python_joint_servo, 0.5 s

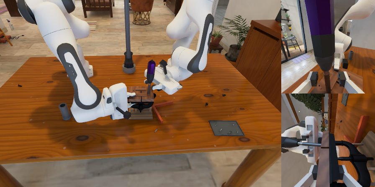R joints 1 42 20 116 81 80 -64, 496 15 133, -35 94 0, 0 0 -100, 34. L joints -31 13 46 155 135 75 6, 480 102 207, 53 -84 4, -85 -53 2, 40. Camera 1118 3 669, -78 6 -63, 7 100 1
right.servo_j([0.022, 0.725, 0.345, 2.020, 1.413, 1.391, -1.124])
right.gripper.move(0.034)
left.servo_j([-0.543, 0.223, 0.803, 2.710, 2.349, 1.303, 0.101])
left.gripper.move(0.040)

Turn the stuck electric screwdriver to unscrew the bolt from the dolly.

right.servo_j([0.023, 0.723, 0.346, 2.023, 1.416, 1.387, -1.124])
right.gripper.move(0.000)
left.servo_j([-0.549, 0.304, 0.723, 2.582, 1.928, 1.298, 0.235])
